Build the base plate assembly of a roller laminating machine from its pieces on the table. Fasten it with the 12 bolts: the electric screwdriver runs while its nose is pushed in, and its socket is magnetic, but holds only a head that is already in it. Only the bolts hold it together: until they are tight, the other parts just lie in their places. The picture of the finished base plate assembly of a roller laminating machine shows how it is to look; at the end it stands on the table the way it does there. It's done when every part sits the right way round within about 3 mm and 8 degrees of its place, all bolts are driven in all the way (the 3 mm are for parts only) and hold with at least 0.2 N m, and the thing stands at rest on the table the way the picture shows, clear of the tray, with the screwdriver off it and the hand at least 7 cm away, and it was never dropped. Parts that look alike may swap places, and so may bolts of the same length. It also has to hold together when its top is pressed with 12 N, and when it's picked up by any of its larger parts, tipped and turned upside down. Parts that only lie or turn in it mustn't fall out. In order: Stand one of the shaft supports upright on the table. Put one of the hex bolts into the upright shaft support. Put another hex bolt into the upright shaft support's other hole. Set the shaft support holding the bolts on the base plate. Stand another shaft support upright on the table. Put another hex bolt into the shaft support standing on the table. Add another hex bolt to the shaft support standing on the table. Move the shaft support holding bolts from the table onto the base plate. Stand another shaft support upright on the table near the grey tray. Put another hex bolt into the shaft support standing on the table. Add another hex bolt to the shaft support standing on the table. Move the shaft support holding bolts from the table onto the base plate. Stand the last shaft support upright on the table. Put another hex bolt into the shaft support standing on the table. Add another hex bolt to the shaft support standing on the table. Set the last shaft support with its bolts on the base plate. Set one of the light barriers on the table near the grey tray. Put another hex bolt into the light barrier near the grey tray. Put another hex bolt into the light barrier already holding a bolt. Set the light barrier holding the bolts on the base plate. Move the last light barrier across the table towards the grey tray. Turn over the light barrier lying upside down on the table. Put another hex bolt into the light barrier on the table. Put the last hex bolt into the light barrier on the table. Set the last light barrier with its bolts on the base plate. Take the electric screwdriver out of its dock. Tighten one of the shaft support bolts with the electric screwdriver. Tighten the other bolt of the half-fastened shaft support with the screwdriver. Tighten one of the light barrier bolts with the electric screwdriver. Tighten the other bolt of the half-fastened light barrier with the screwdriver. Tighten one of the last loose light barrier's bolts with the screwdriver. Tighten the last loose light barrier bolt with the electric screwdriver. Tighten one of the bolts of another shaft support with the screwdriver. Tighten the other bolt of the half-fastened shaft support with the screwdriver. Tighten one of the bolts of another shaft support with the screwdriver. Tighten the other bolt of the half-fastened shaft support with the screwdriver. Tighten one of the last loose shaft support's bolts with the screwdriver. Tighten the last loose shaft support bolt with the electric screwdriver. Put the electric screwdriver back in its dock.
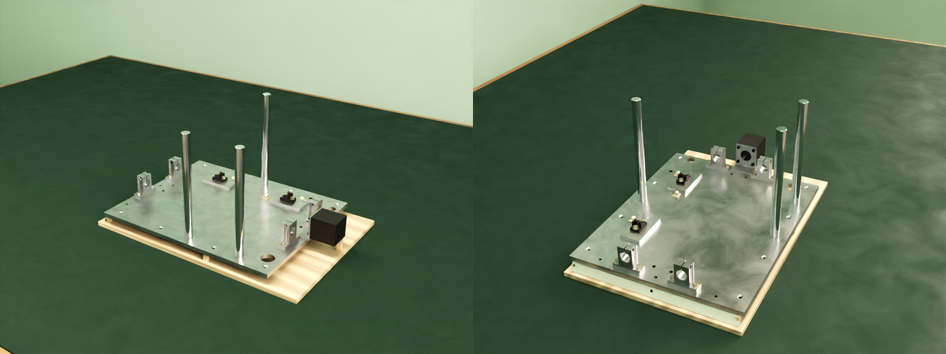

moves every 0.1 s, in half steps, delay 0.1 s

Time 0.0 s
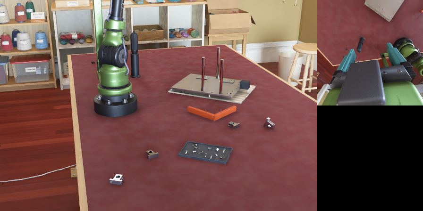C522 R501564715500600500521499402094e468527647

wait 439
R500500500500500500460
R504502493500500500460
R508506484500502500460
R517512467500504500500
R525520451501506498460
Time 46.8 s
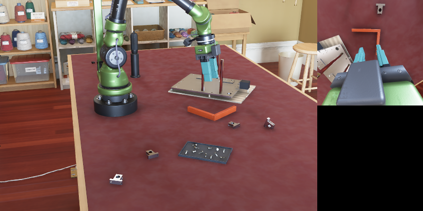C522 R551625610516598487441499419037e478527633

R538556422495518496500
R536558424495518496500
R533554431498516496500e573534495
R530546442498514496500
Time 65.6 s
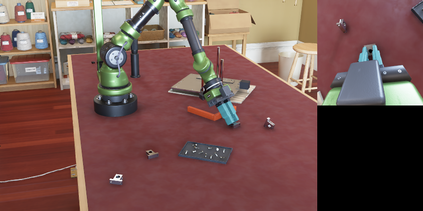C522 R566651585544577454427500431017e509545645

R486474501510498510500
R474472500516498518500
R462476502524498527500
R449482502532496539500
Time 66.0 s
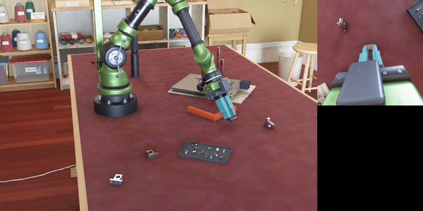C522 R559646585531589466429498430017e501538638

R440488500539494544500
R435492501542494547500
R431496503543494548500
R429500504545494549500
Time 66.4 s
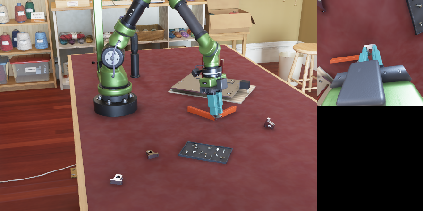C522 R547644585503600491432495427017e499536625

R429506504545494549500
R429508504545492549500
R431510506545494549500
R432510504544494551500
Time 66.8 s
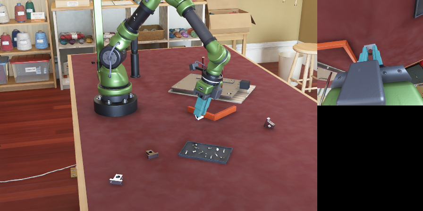C522 R532645585467592522438496422017e507544614

R437514505540494546500
R443522503537496540500
R456526503527496533500
R470526502518498522500
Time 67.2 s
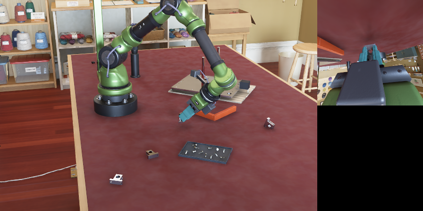C522 R520649586441569542441499419017e516557604

R485520503510498510500
R494514501
R500508500
R501504498
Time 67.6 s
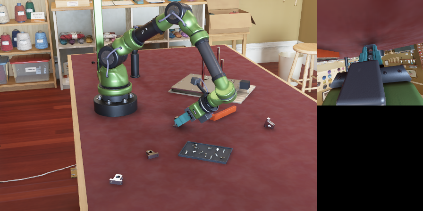C522 R518652586437564545442500419017e518560602

hold
R501504498498500499500
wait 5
R501504498498500499515
hold
hold
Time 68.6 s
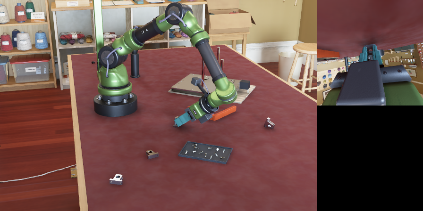C522 R518652586437563545442500419030e519561602

hold
hold
hold
hold
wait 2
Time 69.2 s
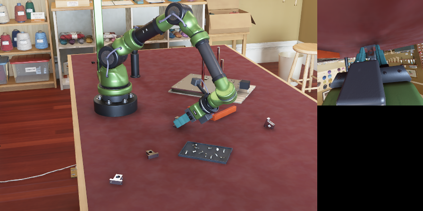C522 R518653586437564545442500419032e518561602

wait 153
R501496498
R503490497
R507482495
R511472493501498498479
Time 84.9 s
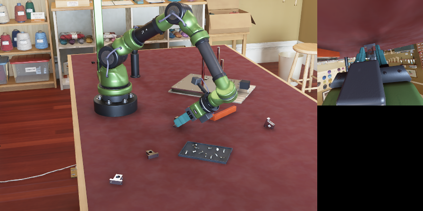C522 R519650585437564544442500419032e518560602

R514460486501492496500
R515452476502482491500
R514448470503470487500
R514450467505458484500
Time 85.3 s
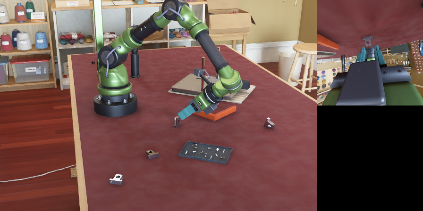C522 R522640580436568535456505410011e515555603

R516456464506450479500
R519462458507444475500
R523470456509442474500
R523478456507442475500
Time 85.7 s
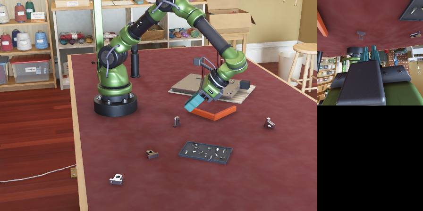C522 R527632571439578513498515401011e510549605

R523488456507442475500
R521494458506442474500
R524500458506442474500
R526506459507442475500
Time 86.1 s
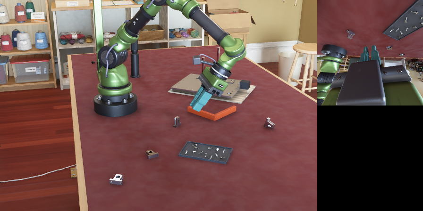C522 R531631563451587496537517409011e504544606

R526514459507442475500
R524522461507442472500
R526532462507442472500
R526538462507444475500
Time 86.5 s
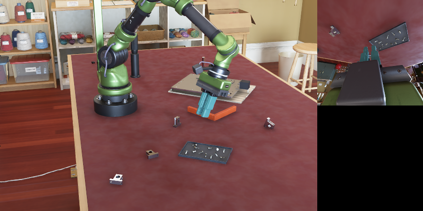C522 R537637554476596484578510439011e499541603

R524540468505450478500
R520540475505458481500
R514532483504470485500
R509522489502482491500
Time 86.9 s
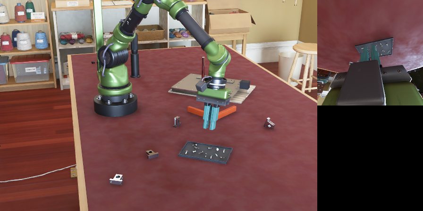C522 R541644549492598484593501462011e496542597

hold
hold
R500500500
hold
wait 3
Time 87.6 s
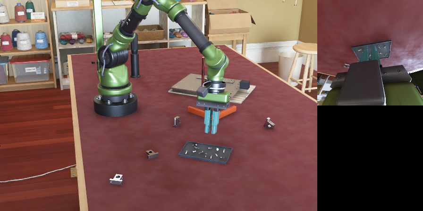C522 R541645549493598484593500464011e496542597

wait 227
R500496500498502499500
R497486500498506496500
R493470502498512493500
R490454502493522489500
R487442503489534486500
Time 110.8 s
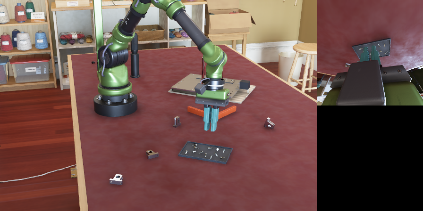C522 R540639549497598481589495455011e492539600

R482436503488542480500
R479434504486548476500
R480436502485552475500
R482444500486554473500
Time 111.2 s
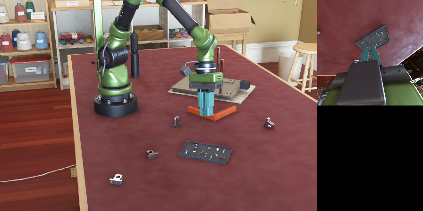C522 R537627550504596472571478433011e483531610

R483452499486554473500
R484458500484552472500
R487464497486552470500
R487468494487552469500
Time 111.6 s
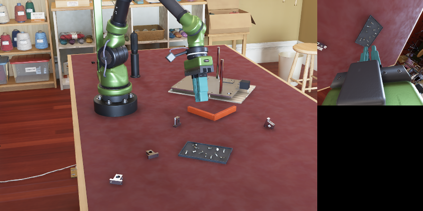C522 R533616549511590457528456415011e475527618

R489474491488550470500
R490480490488550470500
R492484488488548470500
R492490488490548471500
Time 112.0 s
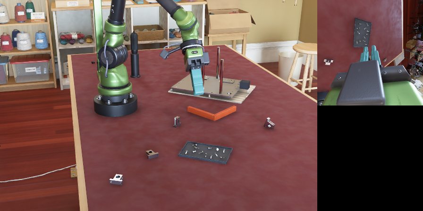C522 R531612548513583446491447416011e471526622

R493496487490548471500
R496502486491546470500
R497506485490546468500
R497512482490548468500
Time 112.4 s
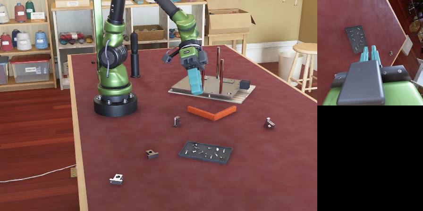C522 R530611545511577437453448429011e473526622

R501520480492550468500
R502526478494550467500
R505534475495552465500
R507542472495552465500
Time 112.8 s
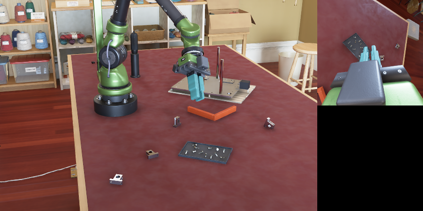C522 R530616540504571430420460455011e482529620

R511552470495552465500
R511560470497552466500
R513568472498550467500
R513574472500544472500
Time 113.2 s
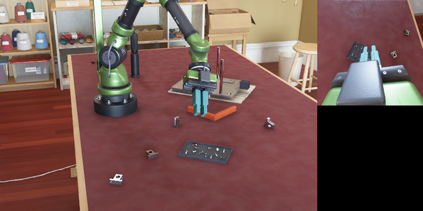C522 R532627534494570428402482491011e498537616

R512578476501536477500
R512572482501528483500
R510556488500520487500e536538475
R506538492501512493500
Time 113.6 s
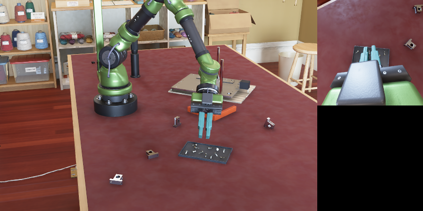C522 R535643529487571431401497516011e510547610

R502522494501504496500
R503510497
hold
R500500500500500500500
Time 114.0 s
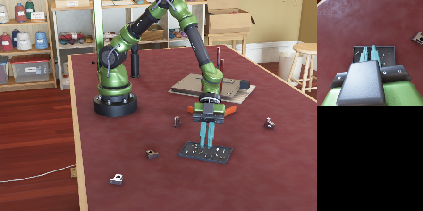C522 R536647528486572432402500519011e511549609

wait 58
R500502500497500500500
R500504500494500501500
R499508502492502501500
R500514500486502501500
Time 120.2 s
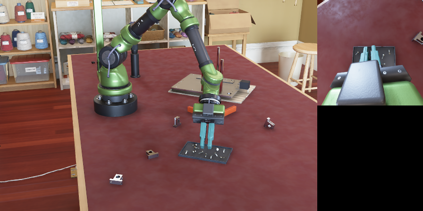C522 R535648528485568428402500520011e513550610

R500516500483502502500
R500514500486500501500
R500512500490500500500
R500512500
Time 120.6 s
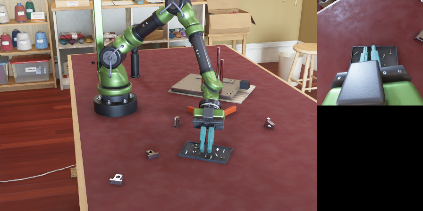C522 R536651528485562423402502520011e519556615

R500510500
R500506500
R500504500
hold
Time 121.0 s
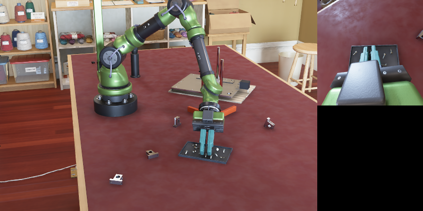C522 R536653528485561422402502521011e521557615

hold
R500500500500500500497
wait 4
R500500500500500500497
hold
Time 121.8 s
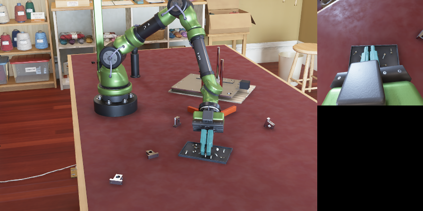C522 R536653528485561422402502521006e521557615

hold
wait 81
R502496501
R502490501
R500484503503500500500
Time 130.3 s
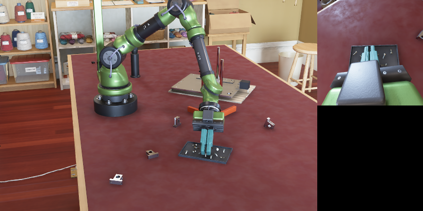C522 R536651528485561423402502520006e520556616

R495480506507502498500
R490472518517504495500
R485470531528506492500
R480474550540508486500
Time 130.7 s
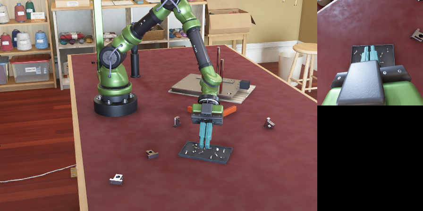C522 R534646532485570431403503523006e511547613

R474480564549510481500
R469482573555510480500
R468488574558512480500
R468494574556514479500
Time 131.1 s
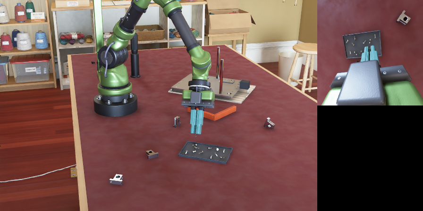C522 R527643547492593463406505533006e491535606

R468500574556514479500e444480490
R467504576556514479500e463486498
R465508577555516477500e473492496
R464514576556518476500e479498491
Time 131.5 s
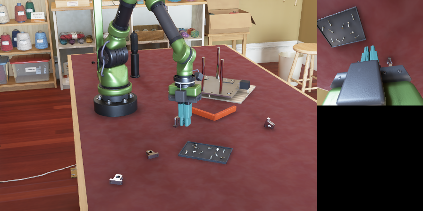C522 R519643565508599507411504546006e481532605

R467518576553518476500e491504482
R470522568548516480500
R474524557538514482500
R481524539526510487500e518514478
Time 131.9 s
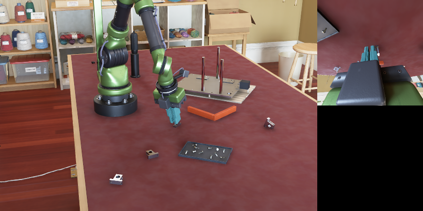C522 R513648578525590535418501557006e480533600

R488520524516506493500
R494514511e518510491
R497510503
hold
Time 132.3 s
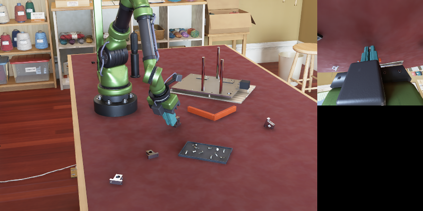C522 R512651580527588539419499558006e483535598

hold
hold
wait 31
R502502504e509502505
R505504507
